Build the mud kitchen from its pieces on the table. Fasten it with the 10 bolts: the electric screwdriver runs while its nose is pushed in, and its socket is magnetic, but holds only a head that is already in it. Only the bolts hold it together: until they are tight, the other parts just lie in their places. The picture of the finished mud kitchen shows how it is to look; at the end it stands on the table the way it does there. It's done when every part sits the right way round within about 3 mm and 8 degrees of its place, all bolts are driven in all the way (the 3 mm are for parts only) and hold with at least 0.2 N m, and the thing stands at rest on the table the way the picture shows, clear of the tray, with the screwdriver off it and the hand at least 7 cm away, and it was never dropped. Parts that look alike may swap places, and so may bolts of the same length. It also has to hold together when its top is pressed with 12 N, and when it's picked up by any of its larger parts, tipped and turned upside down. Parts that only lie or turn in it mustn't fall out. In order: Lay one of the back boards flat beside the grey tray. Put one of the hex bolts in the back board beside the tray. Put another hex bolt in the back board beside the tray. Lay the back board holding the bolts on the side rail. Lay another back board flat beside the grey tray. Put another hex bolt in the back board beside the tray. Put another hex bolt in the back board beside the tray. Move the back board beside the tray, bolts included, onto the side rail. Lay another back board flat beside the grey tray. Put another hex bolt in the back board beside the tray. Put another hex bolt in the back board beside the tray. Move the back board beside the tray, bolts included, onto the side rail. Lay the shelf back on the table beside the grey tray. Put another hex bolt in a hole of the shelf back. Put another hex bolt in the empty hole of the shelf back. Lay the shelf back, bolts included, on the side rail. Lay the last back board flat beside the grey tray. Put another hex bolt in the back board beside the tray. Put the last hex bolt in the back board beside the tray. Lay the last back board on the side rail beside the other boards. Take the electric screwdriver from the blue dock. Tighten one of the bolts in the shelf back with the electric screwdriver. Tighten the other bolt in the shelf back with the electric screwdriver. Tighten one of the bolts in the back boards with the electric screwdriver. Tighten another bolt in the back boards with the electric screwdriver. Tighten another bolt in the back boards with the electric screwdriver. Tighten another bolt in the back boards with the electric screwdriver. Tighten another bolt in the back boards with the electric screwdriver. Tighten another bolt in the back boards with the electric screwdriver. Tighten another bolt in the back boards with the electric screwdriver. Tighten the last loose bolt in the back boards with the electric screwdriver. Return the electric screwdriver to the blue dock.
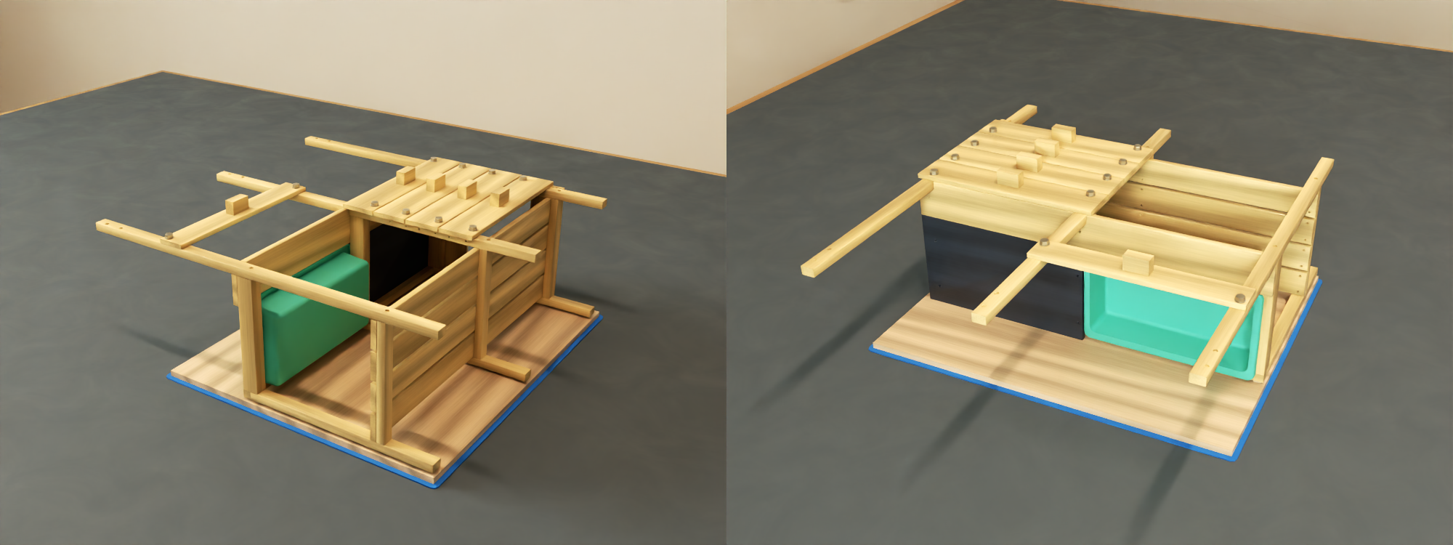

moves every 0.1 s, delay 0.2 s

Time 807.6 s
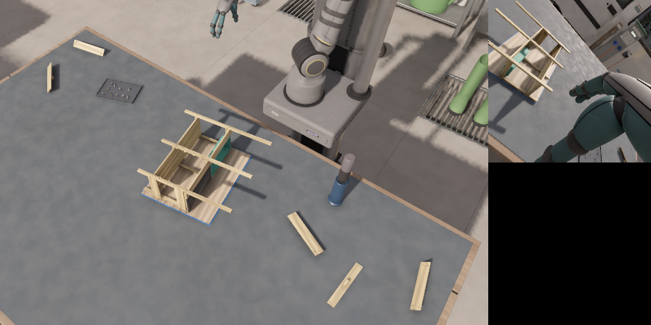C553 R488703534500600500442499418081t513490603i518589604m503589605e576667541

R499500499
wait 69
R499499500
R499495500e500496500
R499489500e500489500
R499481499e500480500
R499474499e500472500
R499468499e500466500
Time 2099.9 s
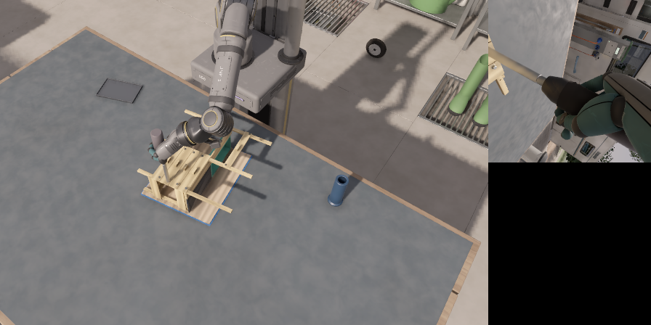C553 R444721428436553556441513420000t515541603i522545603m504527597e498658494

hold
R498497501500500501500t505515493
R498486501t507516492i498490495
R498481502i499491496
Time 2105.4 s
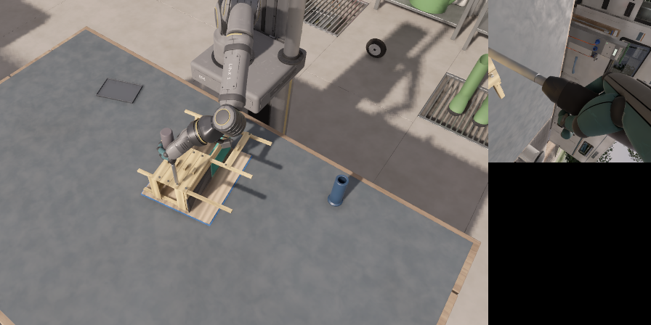C553 R451715425436552556441513420000t513540603i516546603m505528597e500659493

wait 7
Rt503515493
hold
hold
hold
R499502501
R498504501
R498505500
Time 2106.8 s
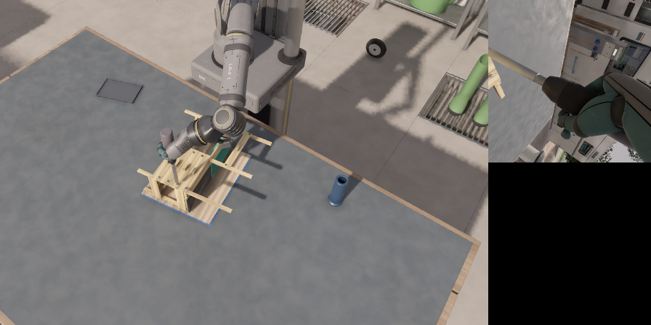C553 R451715425436552556441513420000t513540603i516546603m504528598e500659493

R498504500
R499504500
R499503501
R500503501
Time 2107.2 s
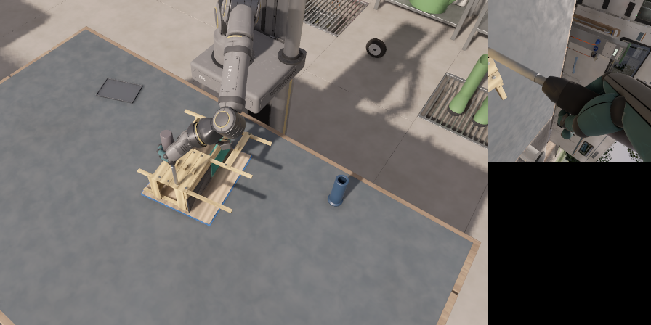C553 R451717425436552556441513420000t513540603i516546603m504528598e500660493

R500502501
R500503501
R499504501
hold
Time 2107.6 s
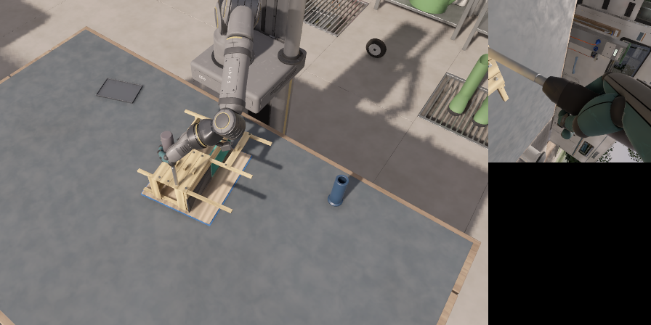C553 R451718425436552556441513420000t513540603i516546603m504528598e500660493

R499503501
R499503501t504514494
R499504500
R499503500
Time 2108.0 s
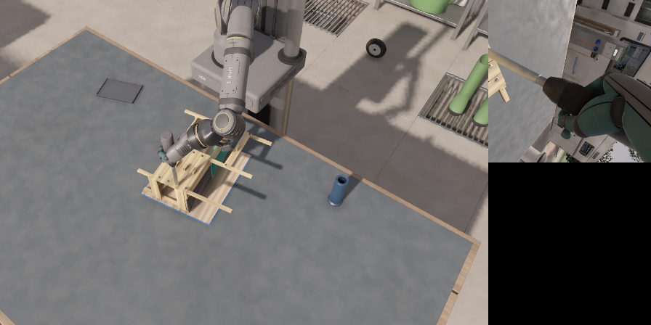C553 R451719425436553556441513420000t512540603i516546603m504528598e500660493

R499503500
R499503501
R499504501
hold
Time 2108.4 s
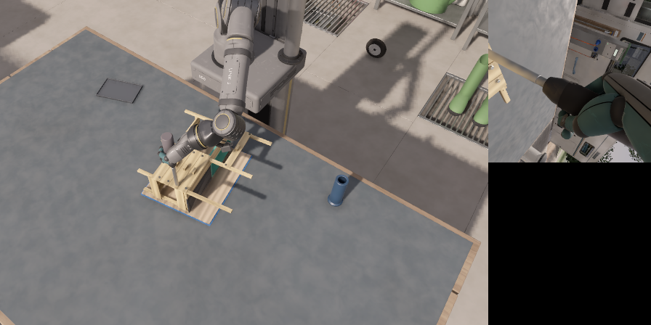C553 R451719425436553556441513420000t512540603i516546603m504528598e500660492

hold
hold
hold
hold
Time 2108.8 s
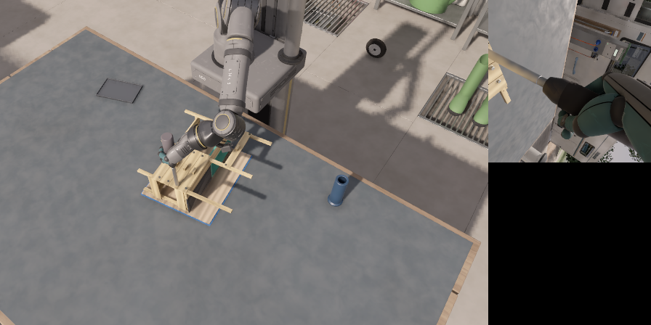C553 R451720425436553555441513420000t512540603i516546603m504528598e500660492

Rt504518491i501487494m501498499
R499502501500500499500t505526485i500482490m501496496
R500503501499500498500t505526484i499482490
R500503500499500497500t505525485
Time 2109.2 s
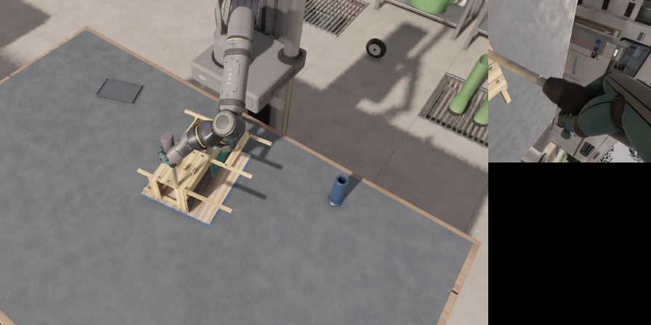C553 R451720425436553555441513420000t512540603i516546603m504528598e500660492

R500504500498500496500t506523486m500497498
R499504500498500496500
R499504501498500496500
R500503500498500496500t507523487
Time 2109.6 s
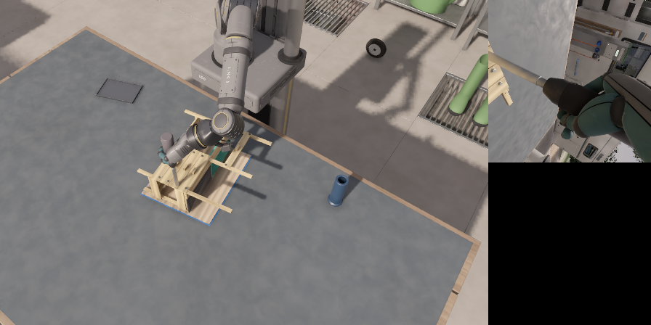C553 R451720425438556554442513420000t511543602i518544602m505527596e500660493

R501503499498500496500
R501503499497500496500
R501503499497500496500t508524486
R501503499497500496500
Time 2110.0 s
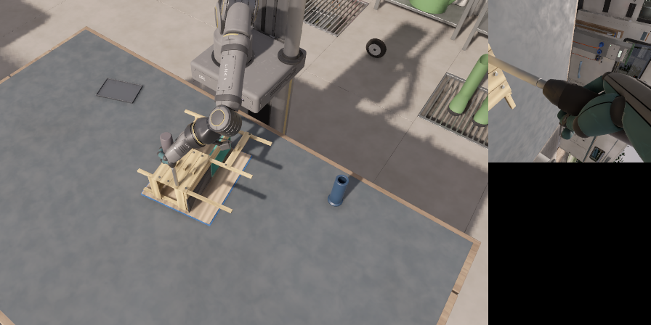C553 R451721425440560553442513420000t511542602i518544602m505527597e499658494

R501503499497500496500
hold
hold
Rt508525485
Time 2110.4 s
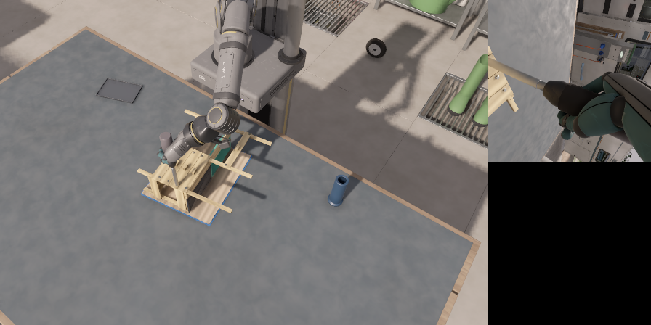C553 R451721425442563552442513419000t511542602i518544602m505527596e498657494

hold
R502503499t509525485
hold
hold
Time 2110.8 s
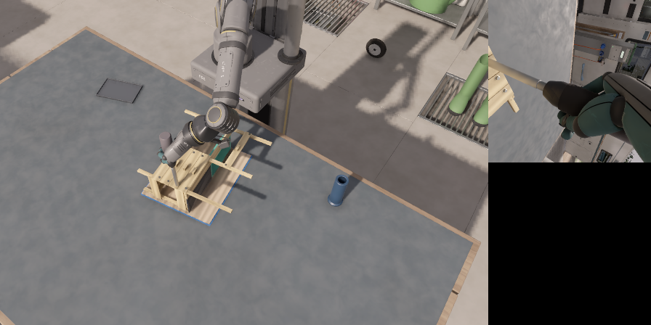C553 R450721425443564551442513419000t511542602i518544602m505527596e498657495

R501503498
R501504498
hold
R502504499
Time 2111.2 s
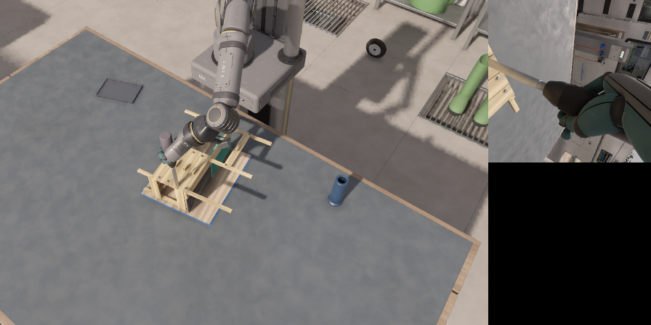C553 R451722425443564551442513419000t511542602i518544602m505527596e498657495

hold
Rt510525485
R501503499
hold
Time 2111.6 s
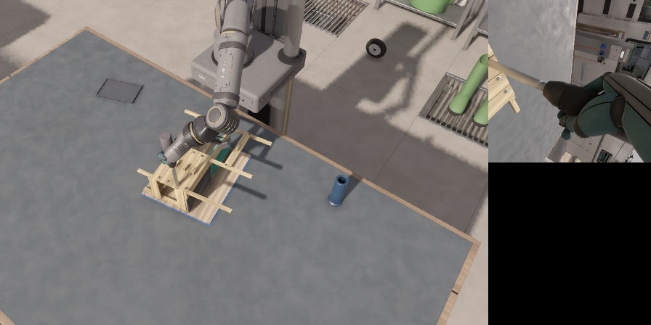C553 R451722425443564551442513419000t511542602i518544602m505527596e498657494

R501503499499500498500
hold
hold
hold
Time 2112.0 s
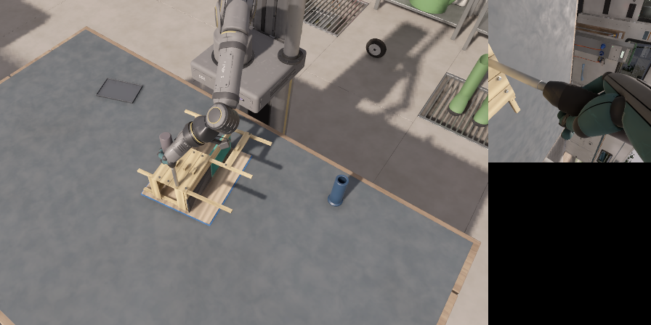C553 R451722425443564551442513419000t512542602i518544602m505527596e498657495

R501503500
hold
R501503499499500498500
Rt510526484
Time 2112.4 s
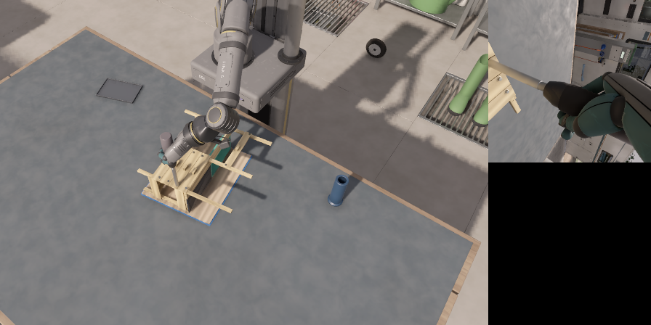C553 R451722425443564551443513419000t512541602i518544602m505527596e498657495

R502503498
R502503498499500498500
Rt511526484
R502503499498500498500
hold
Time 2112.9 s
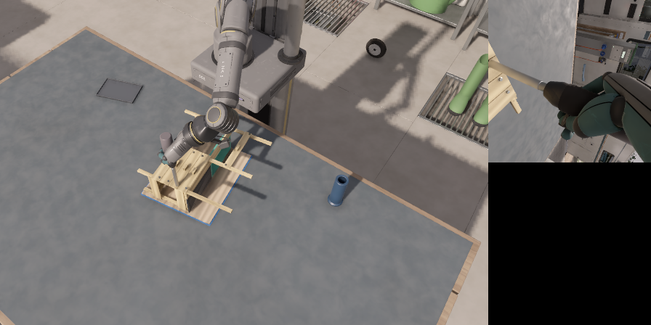C553 R451722425444565551442513419000t512541602i518544602m505527596e498657495

hold
R502503497499499498500m500498499
hold
hold
R502503498498500498500m500497498
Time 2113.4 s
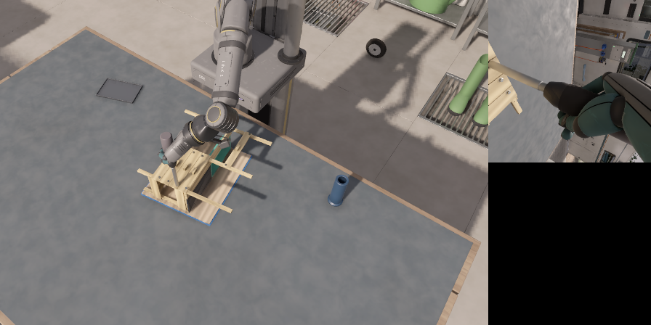C553 R451722425444566551442513419000t512541602i518544602m505527597e498657495

R502503498498500497500
hold
Rt512526484
hold
R502503497498499498500
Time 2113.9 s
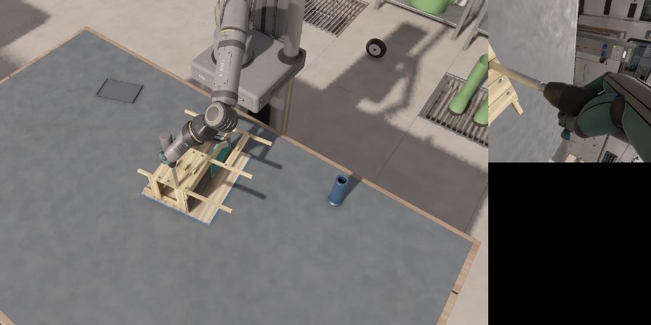C553 R451723425445567550442513419000t512541602i517544602m505527597e497657495

hold
R502502497498499497500t512527483
R502503497498500497500
hold
hold
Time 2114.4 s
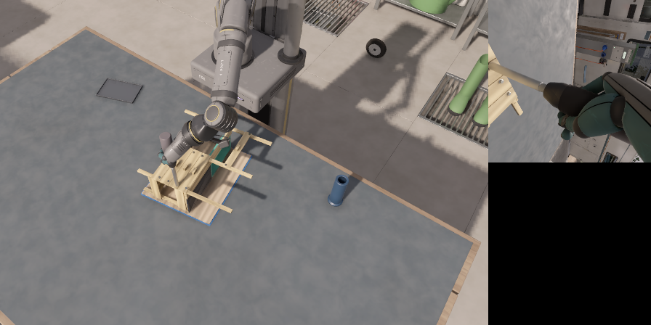C553 R451723425445567550443513419000t512541602i517544602m505527597e497656495

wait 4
Rt512525485i499484492
R503503498500499500500t512522488i499486494m500499499
R502502498501499502500t512520489i499487494
R502502498503500504500t511519490i499487494
R502502498503500505500t509517491i498487494m500500501
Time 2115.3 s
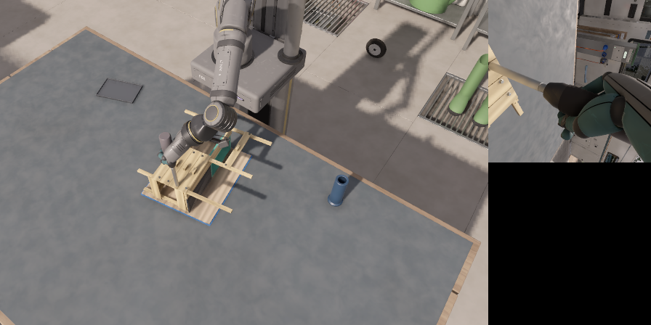C553 R451723425445567550443513419000t512541603i517545602m505527597e497657495

R502502499504500505500t508516492
R501503499505499505500
R500503500505499505500t507515493m500500499
R500503500505500505500i495488494
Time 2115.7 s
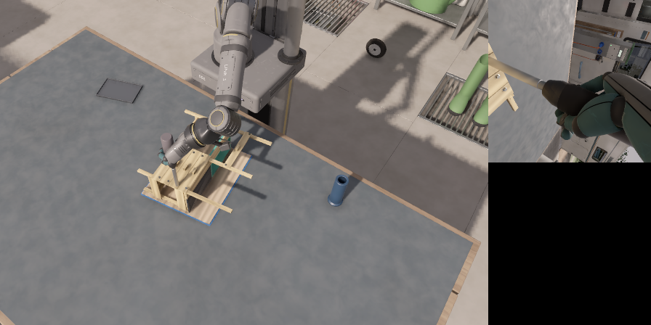C553 R451722425440560553442512420000t515541602i521545603m504527598e499659493

R499503501504500504500
hold
Ri500490495
Rt509517492i501490496m500500501
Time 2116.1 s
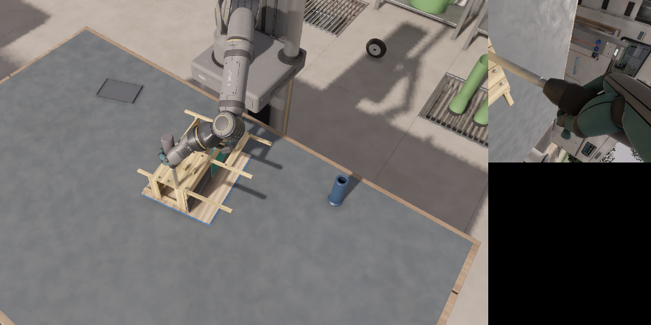C553 R451721425436554555441512420000t513540603i517546603m504528597e500661492

hold
Rt508516492i499489495
R499495500
R499483500
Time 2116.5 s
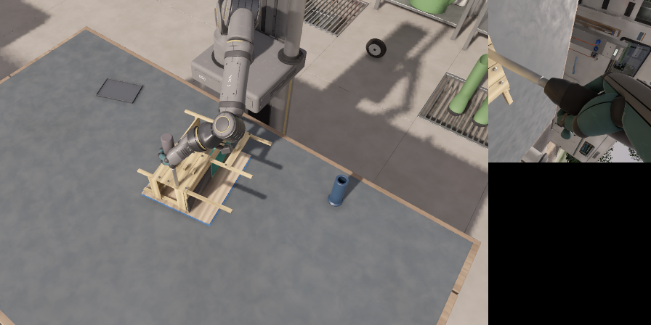C553 R451721425436553555441512420000t514540603i518546603m504528598e500661492

R499481501501500500500m500499499
R499485501t507515493
R499494501
hold
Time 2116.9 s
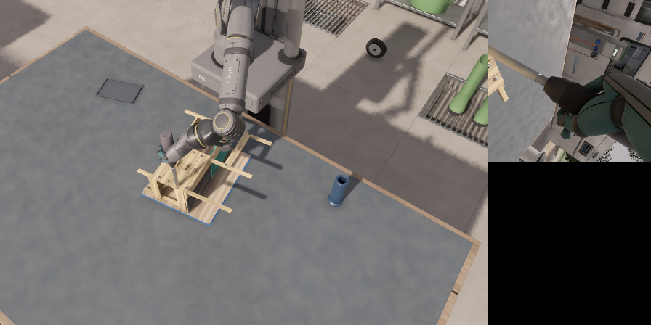C553 R450717425436552556441513420000t514541603i518546603m504528598e500660493

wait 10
Rt506515493
hold
hold
hold
hold
hold
hold
hold
hold
hold
R501499500i498488494
R504499499
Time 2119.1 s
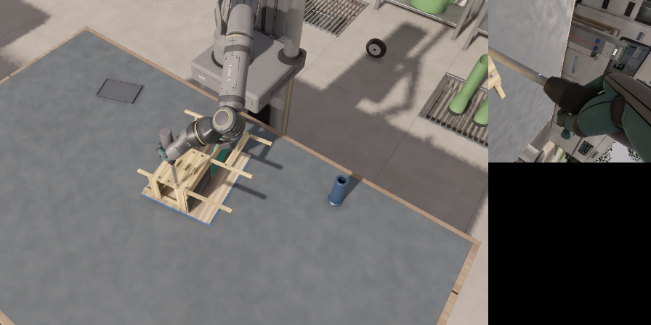C553 R450716425436552556441513420000t514540603i518546603m504528598e500659493

R508499497
R511498495i501489496
R513498494i502490496
R512498494i501489496
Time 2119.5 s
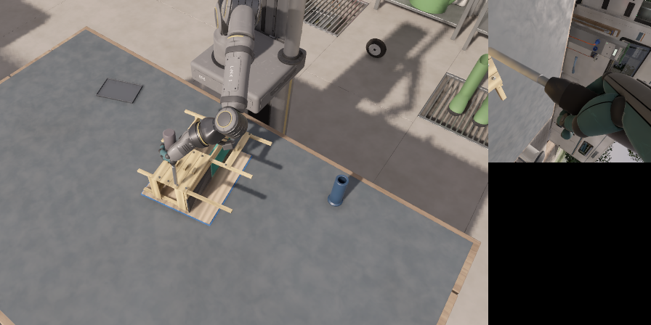C553 R452716424436552556441513420000t514540603i515547603m504528597e501660493

R509500495i500488495
R505500497t505515493i499487494
R502501500
Ri500488494
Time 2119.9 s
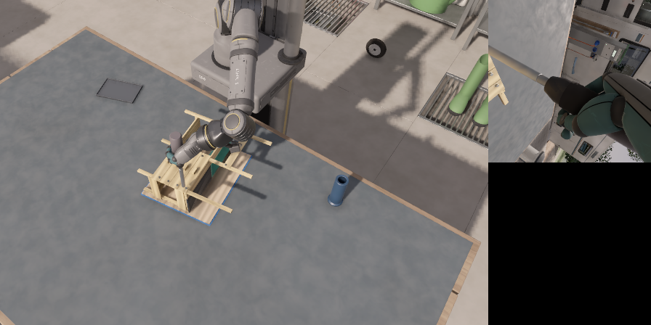C553 R456716422436552556441513420000t514540603i517547604m504528598e502662491

Ri502489495
R499499500
Rt505515493i500488495
hold
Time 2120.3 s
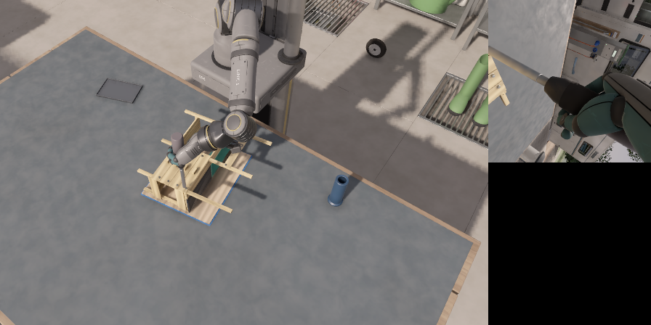C553 R457716422436552556441513420000t514540603i517547603m504528598e502662491

hold
hold
hold
hold
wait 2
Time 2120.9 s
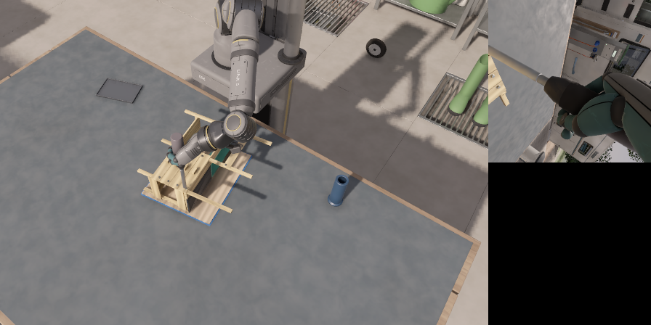C553 R457716422436552556441513420000t514540603i517547603m504528598e502662491

hold
hold
Rt504514494
hold
hold
hold
Rt504515493
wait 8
R501501502
R502504503
R502504502t504514494
R501504501
R500503501
